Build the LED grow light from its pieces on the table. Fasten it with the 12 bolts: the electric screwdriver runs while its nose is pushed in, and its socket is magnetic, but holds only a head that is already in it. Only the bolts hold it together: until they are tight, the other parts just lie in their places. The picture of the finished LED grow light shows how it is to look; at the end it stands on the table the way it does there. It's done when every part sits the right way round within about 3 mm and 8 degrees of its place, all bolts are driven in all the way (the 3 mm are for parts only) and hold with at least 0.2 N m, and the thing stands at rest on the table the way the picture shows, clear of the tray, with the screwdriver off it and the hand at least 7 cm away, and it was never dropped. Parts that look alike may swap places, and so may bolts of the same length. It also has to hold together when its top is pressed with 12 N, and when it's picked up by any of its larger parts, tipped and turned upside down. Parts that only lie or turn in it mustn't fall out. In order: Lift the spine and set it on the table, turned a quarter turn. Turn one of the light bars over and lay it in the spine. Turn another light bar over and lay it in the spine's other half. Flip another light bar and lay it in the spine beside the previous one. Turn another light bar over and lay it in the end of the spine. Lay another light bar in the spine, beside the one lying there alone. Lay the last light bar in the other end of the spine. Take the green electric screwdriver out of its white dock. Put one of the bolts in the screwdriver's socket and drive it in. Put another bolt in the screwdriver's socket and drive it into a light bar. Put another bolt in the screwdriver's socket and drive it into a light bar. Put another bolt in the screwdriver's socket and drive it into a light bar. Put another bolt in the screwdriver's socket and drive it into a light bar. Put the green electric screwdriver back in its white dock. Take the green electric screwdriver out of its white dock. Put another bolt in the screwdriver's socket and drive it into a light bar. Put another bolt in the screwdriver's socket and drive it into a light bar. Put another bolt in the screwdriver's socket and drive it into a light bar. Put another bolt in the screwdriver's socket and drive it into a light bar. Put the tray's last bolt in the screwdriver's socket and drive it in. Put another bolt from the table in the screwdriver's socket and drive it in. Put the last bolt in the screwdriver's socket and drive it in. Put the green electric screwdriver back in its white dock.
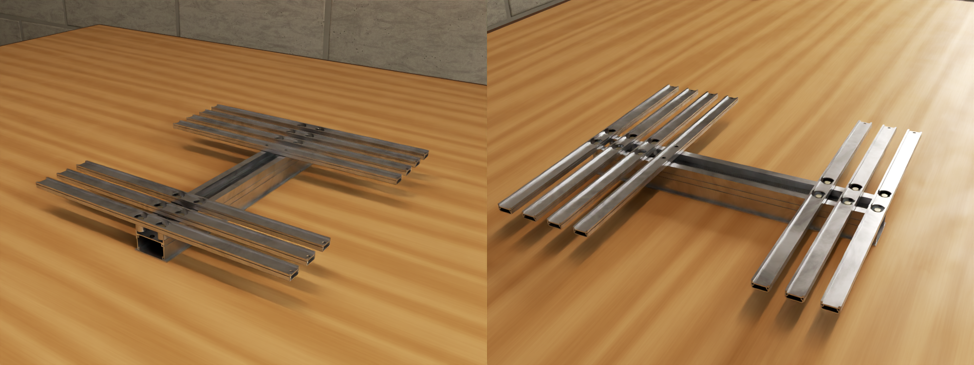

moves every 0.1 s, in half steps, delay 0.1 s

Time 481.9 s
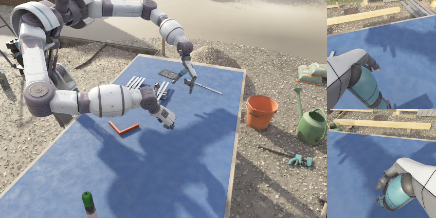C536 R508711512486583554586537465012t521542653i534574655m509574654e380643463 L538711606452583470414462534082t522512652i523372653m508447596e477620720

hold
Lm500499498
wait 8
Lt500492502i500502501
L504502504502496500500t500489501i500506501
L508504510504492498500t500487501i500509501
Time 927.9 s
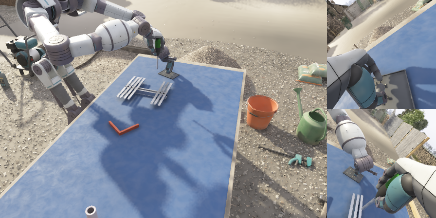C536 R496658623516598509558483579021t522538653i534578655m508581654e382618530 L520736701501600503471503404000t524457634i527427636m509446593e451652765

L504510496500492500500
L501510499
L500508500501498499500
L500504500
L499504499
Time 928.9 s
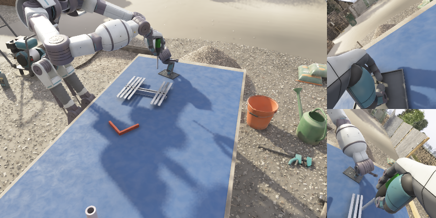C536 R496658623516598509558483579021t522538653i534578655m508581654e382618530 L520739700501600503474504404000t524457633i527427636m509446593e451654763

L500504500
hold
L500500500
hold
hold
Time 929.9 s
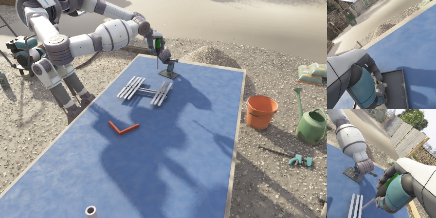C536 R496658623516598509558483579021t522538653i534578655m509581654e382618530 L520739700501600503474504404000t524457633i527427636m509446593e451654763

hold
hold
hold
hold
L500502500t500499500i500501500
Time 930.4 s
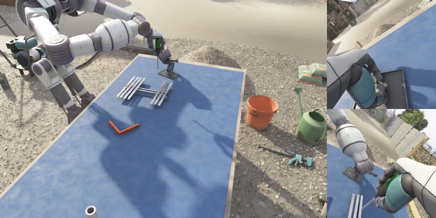C536 R496658623516598509558483579021t522538653i534578655m509581654e382618530 L520739700501600503474504404000t524457633i527427636m509446593e451654763

Lt500496500i500504500
Lt500495500i500505500
Li500505500
Lt500497500i501504500
Lt500497500
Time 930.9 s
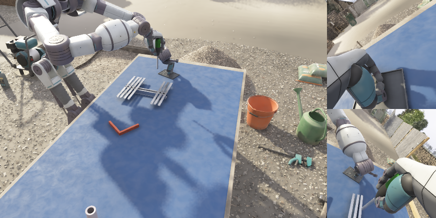C536 R496658623516598509558483579021t522538653i534578655m509581654e382618530 L520739700501600503474504404000t524452633i528433636m509446593e451654763

Lt500499500i500501500
Lt500499499i500503499m500500499
Lm500500496
hold
Lm500500496
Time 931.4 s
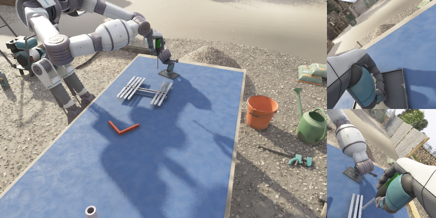C536 R496658623516598509558483579021t522538653i534578655m509581654e382618530 L520739700501600504474504404000t524452633i528436635m509446589e451654763

Lt500498499m500500497
hold
hold
hold
hold
hold
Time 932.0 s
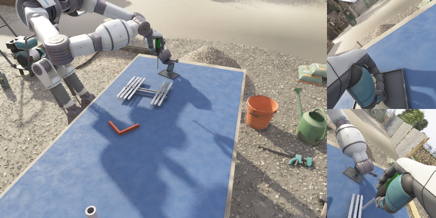C536 R496658623516598509558483579021t522538653i534578655m509581654e382618530 L520739700501600504474504404000t524451633i528436635m509445586e451654763

Lt501497499i501503499m500500499
Lt501495498i501504498m500500497
Lm500500496
Lt501494497i500505497m500500496
L499496499t501496498i500503498m500499497
L499494499m500499500
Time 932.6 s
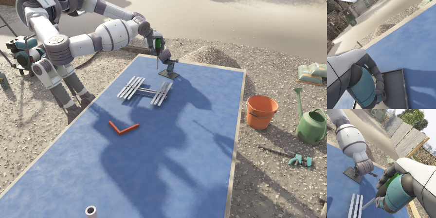C536 R496658623516598509558483579021t522538653i534578655m509581654e382618530 L520739700501600504474504404000t524451633i528436635m509445582e451654763

L500492500m500500501
L500492503m500501502
L500490500
L500490500
L500490500m500500501
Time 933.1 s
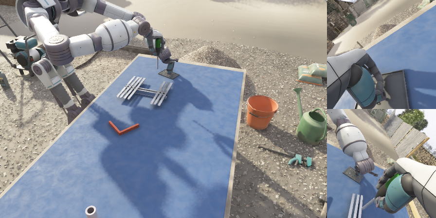C536 R496658623516598509558483579021t522538653i534578655m509581654e382618530 L520737700501600503474504404000t524451633i528436635m509446583e451654763

hold
hold
hold
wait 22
Lt502496498
hold
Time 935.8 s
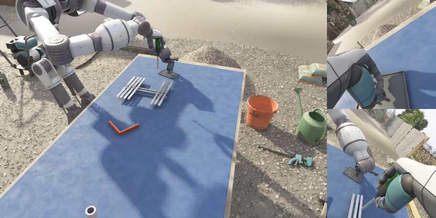C536 R496658623516598509558483579021t522538653i534578655m509581654e382618530 L520736700501600504474504404000t524451633i528436635m509446584e451653763

hold
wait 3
L500498500
L500492500
L500484500
L499474499499502501500
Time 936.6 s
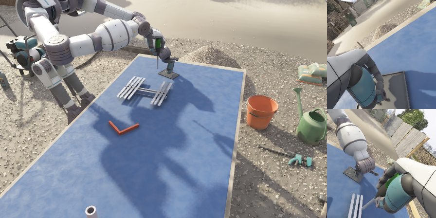C536 R496658623516598509558483579021t522538653i534578655m509581654e382618530 L520735700501600504474504404000t524451633i528436635m509446584e451653764

L497468497499508501500
L497460494500518500500
L498460490501528501500
L497462486500540503500e503466531
L495470482499552501500
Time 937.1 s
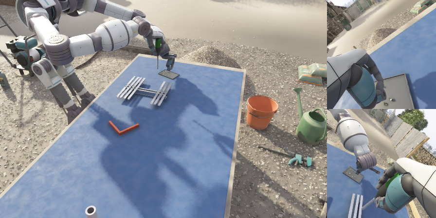C536 R496658623516598509558483579021t522538653i534578655m509581654e382618530 L520726698501600503456503410000t524451633i528436635m509446584e452647769

L494472480499558501500
L492474479499562501500i500503499e492466548
L494476477496564501500
L494476477496564502500
L491476478496564501500e485468550
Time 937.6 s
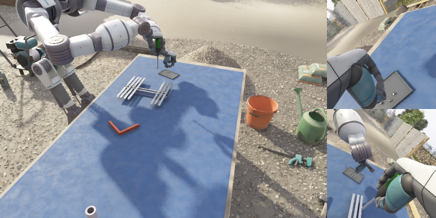C536 R496658623516598509558483579021t522538653i534578655m509581654e382618530 L519720693501600502419502441000t524451633i528436636m509446584e450640780

L493474479497564500500
L493476479500562500500
R500498503500498500500 L493478479503560497500e487474537
R503498506500496500500 L493476479507556490500
R505496513500490500500 L491478480512550481500
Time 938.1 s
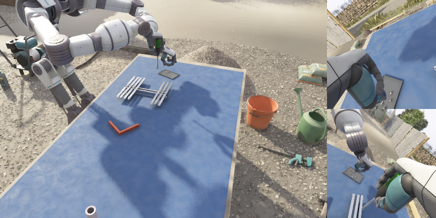C536 R496657623516598509558483580021t522538653i534578655m509581654e383618530 L517714688503600504400503491000t524451633i528436636m509446584e447632789

R509496522500484500500t503522493 L487482479521546473500
R513492532500476500500 L488484478525542466500e501492501
R519492543500468500500 L488486480526540461500
R521492550500464500500 L488488480527538460500
R522492555500460500500t502522493 L487490482529536458500
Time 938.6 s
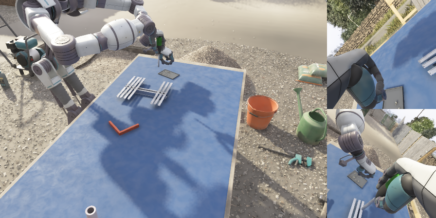C536 R499656631514598513541483590021t522538653i534578655m509581654e392621538 L515709683533593517409527532000t524451633i528436636m509446584e447631791

R522490555500460500500 L487488482530536457500e501504499
R522490555500460500500e564500564 L486490483530538457500
R521490553500460500500 L487490485529538458500
R522486555500460500500 L488490486529538458500
R522490558499462501500 L488492489529538458500
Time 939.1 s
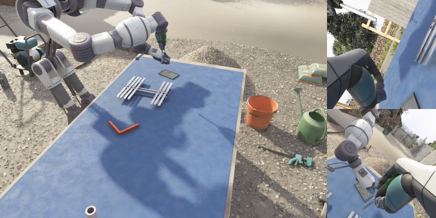C536 R505654646509598518503482598021t522538653i534578655m509581654e408622554 L513704678573565521442543570000t524451633i528436635m509446584e446632791

R523492563499466501500 L490492487529538458500e495498511
R520496572500472500500e554488577 L491492489529538458500
R516504579499480499500 L491492492529536458500
R511510578499488499500 L493492493526534461500
R509516572 L494494494522530468500t501495498e495490511
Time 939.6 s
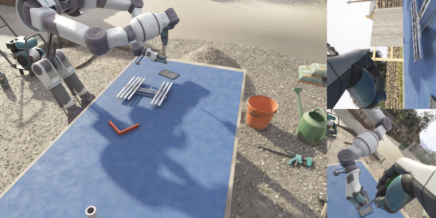C536 R509655664504598519481482597021t522538653i534578655m509581654e421621574 L512700675595530506483535592000t524451633i528436635m509446584e445631794

R507520556500498500500 L497496494517522477500
R504520537 L500496497511514486500
R500516520 L500498497505508491500
R500510506
R500504500
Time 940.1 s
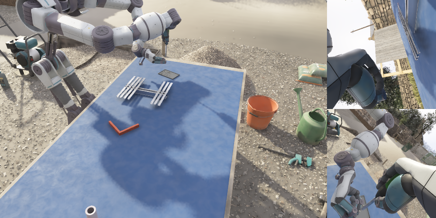C536 R510659673504598519480482596021t522538653i534578655m509581654e424624580 L512699673598517497498528596000t524451633i528436636m509446584e444630795

L500500500
hold
hold
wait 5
Le494508506
Le483524514
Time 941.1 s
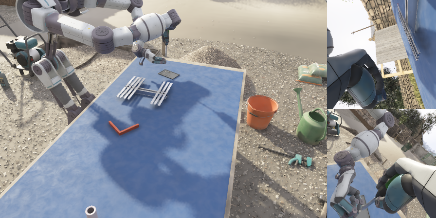C536 R510660673504598519481482596021t522538653i534578655m509581654e424624580 L512699673598518497498528596000t524451633i528436636m509446584e444631795

R499498501 Le475536520
Le472538520
Le474538519
L500500500501502499500e472538518
Le472538518
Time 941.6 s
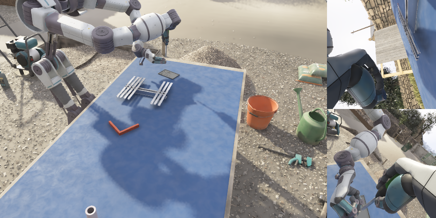C536 R510660673504598519481482596021t522538653i534578654m509581654e424624580 L512699673598518497498528596000t524451633i528436636m509446584e438640800

L500498500e472536515
R500498500 Le472538512
Le472538512
Le472538509
Le472538509
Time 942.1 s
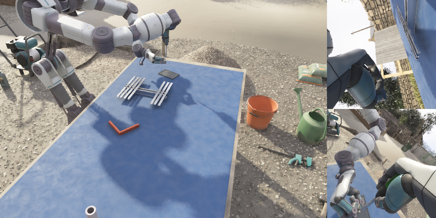C536 R510660673504598519481482596021t522538653i534578654m509581654e424624580 L512699673598518496499527596000t524451633i528436636m509446584e431649803

Le472538506
Le475536506
hold
hold
L500498500499500499500
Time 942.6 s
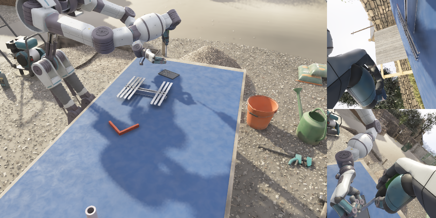C536 R510660673504598519481482596021t522538653i534578654m509581654e424624580 L512699673598518496499527596000t524451633i528436636m509446584e426656804

L500500500
hold
hold
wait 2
Lt500495497
hold
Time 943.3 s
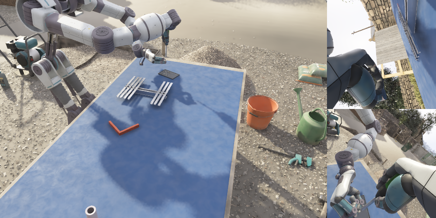C536 R510660673504598519481482596021t522538653i534578654m509581654e424624580 L512699673598517496499528596000t524451633i528436636m509446584e426656804

hold
hold
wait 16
R500500500e499494499
R500504500
R499510499
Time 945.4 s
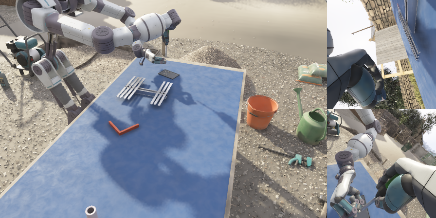C536 R510660673504598519481482596021t522538653i534578654m509581654e424624580 L512699673598517496499528596000t524451633i528436636m509446584e426655804

R499522499
R499524499 Lt501495497i500502499
R499518499
R499512499
R500506500
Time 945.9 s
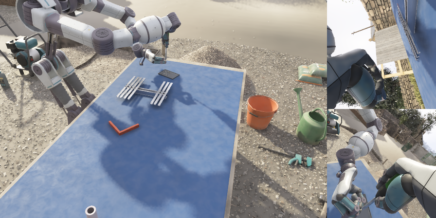C536 R510665673504598519480482596021t522538653i534578654m509581654e423627580 L512699673598517496499528596000t524450633i528436636m509446584e426656804

hold
R500500500499498499500
R500498500t501522493
R500498500500500500500
hold
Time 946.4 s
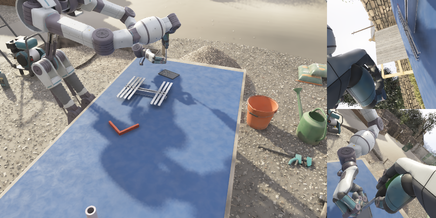C536 R510666673504598518480483596021t521538653i534578654m509581654e423627580 L512699673598517496499528596000t524450633i528436635m509446584e426656804

Rt502522493
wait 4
R499498501
hold
hold
R500500500
hold
R499500501
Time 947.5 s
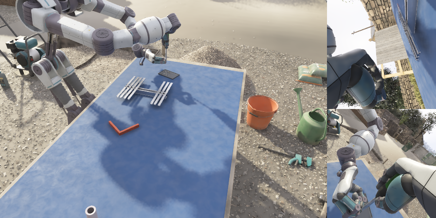C536 R510666673504598519480483596021t521538653i534578654m509581654e423627580 L512699673598517496499528596000t524450633i528436636m509446584e426656804

hold
hold
R500500500
hold
hold
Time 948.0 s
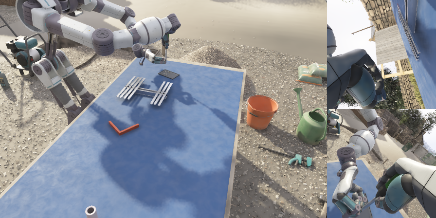C536 R510666673504598519480483596021t521538653i534578654m509581654e423627580 L512699673598517496499528596000t524451633i528436635m509446584e426656804

L500498500
hold
hold
hold
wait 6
Rt503522493
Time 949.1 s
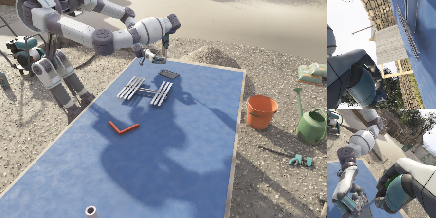C536 R510666673504598519480483596021t521538653i534578654m509581654e423627580 L512699673598517496499528596000t524451633i528436635m509446584e426656804

R500500500
R500500500500510500500
R499500501500522500500
R497500500500530500500
R496500499500532500500
R497500500501534499500
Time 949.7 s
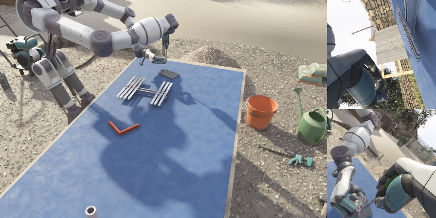C536 R510666673507598517495483598021t522538653i534578654m509581654e420628574 L512699673598517496499528596000t524451633i528436635m509446584e426656804

R499500501501534499500m500488495e479494461
R497500500501532499500
R497498500500532500500
R497500500501534501500
R497500503503534500500e488480472
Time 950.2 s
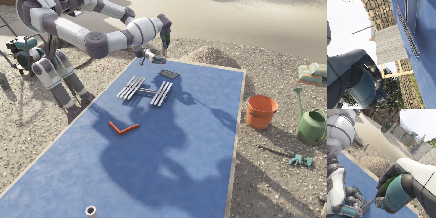C536 R510666673511598515523483596021t522538653i534578654m509581654e416625566 L512699673598517496499528596000t524451633i528436635m509446584e426655804

R497500503501532499500
R497500503500532500500
R499498501500532500500
R499500501501532499500
R499500501500532497500
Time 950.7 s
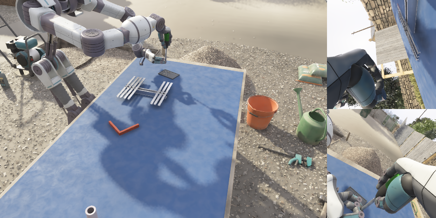C536 R510666674515598511552482584021t522538653i534578654m509581654e414620561 L512699673598517496499528596000t524451633i528436635m509446584e426656804

R499500501499532499500e498476493
R499500501500532500500
R499500501500532500500
R499500501500534500500
R499498501500534500500
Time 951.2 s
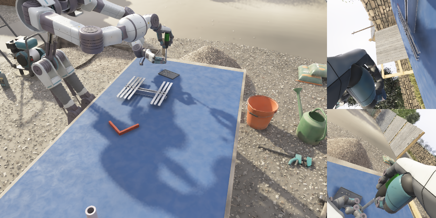C536 R510667674518598507572482568021t522538653i534578654m509581654e414617560 L512699673598517496499528596000t524451633i528436635m509446584e426656804

R499500501500532500500e507500510
R500500503499532499500
R500500503497532500500
R499500504499532499500
R500500503500532500500
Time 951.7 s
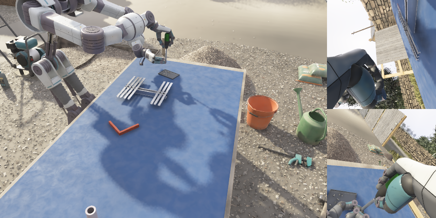C536 R510667674519598501589482542021t522538653i534578654m509581654e416618563 L512699673598517496499528596000t524451633i528436636m509446584e426656804

R500500503500534500500
R500500503499534501500e518500528
R499500504497532500500
R500500503497532500500
R500500503497532500500
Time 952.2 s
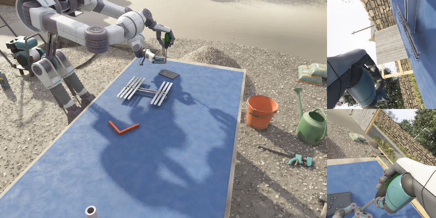C536 R510667674519598496597482515021t522538653i534578654m509581654e419619570 L512699673598517496499528596000t524451633i528436635m509446584e426656804

R501500501499532501500
R500500503500532500500e518498536
R500500503500534500500
R500500503497532500500
R499502501497522500500
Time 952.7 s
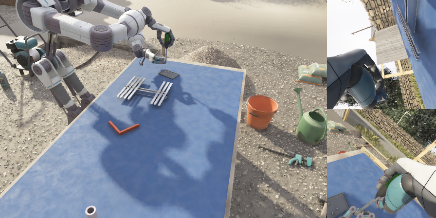C536 R510666674517598491597482487021t522538653i534578654m509581654e424620578 L512699673598517496499528596000t524451633i528436635m509446584e426655804

R499500501499510501500
R499496499
R499494499499500501500
R500490500
R499486501
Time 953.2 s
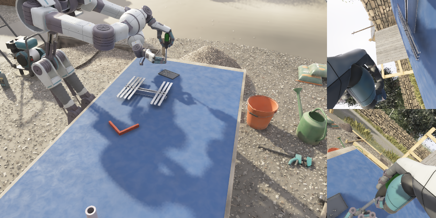C536 R510666674516598490597483482021t522538653i534578654m509581654e425620580 L512699673598517496499528596000t524451633i528436636m509446584e426655804

R499480501
R499474501
R500472500e503480500
R500474500
R500484500
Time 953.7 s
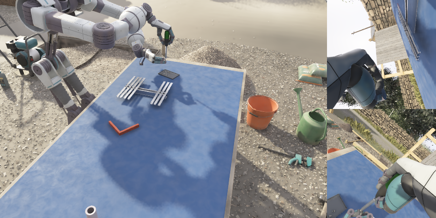C536 R510660674516598489597483482021t522538653i534578654m509581654e425616580 L512699673598517496499528596000t524451633i528436636m509446584e426655804

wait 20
Ri498489497
hold
hold
hold
Rm499489495
hold
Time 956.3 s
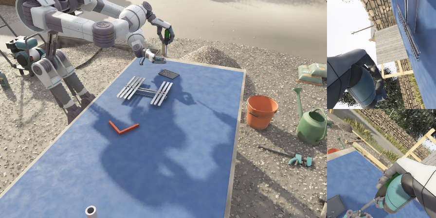C536 R510660674516598489597483482021t522538653i534578655m509581654e425616580 L512699673598517496499528596000t524451633i528436636m509446584e426655804

Rt502521493
R500502500
R499510501
R499518501
R499522501499498499500t502522493
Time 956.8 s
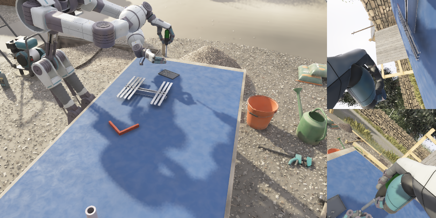C536 R510661674515598489597483482021t522538653i534578655m508581654e425618580 L512699673598517496499528596000t524451633i528436636m509446584e426655804

R500518500
R499512499
R499506499
hold
R500500500t502521493
